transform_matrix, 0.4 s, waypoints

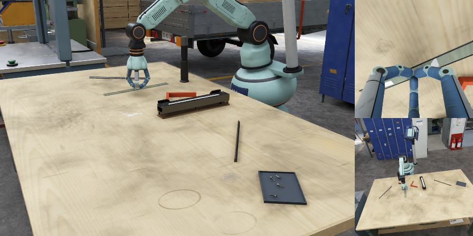R 573 -10 30, 1 0 -100, -57 82 0, 6, tips 0 -11 133, 8 5 133, -11 7 133. Base. Camera 1154 1549 489, -42 -84 -34, -89 45 -1
matrix: -0.825 -0.566 0.006 0.573 -0.566 0.825 0.002 -0.010 -0.006 -0.002 -1.000 0.030; gripper: 0.006; thumb: 0.000 -0.011 0.133; index: 0.008 0.005 0.133; middle: -0.011 0.007 0.133
base: 0.000 0.000 0.000

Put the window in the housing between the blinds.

matrix: -0.820 -0.573 0.008 0.514 -0.573 0.820 0.002 0.131 -0.008 -0.002 -1.000 0.068; gripper: 0.000; thumb: 0.000 -0.008 0.131; index: 0.007 0.005 0.132; middle: -0.007 0.002 0.129
